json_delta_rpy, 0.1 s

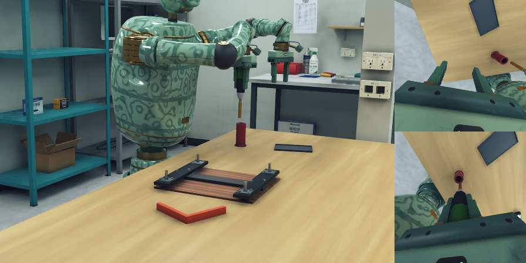R 348 102 246, 0 -1 -100, 99 -17 0, 30. L 440 313 258, 0 -1 -100, -42 -91 1, 60. Base. Camera 1159 -1944 502, -43 88 -20, 90 44 2

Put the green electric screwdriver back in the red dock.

{"right": {"grip": 0.00}, "base": {"forward": -0.3, "left": 6.0, "turn_left": 0.1}}
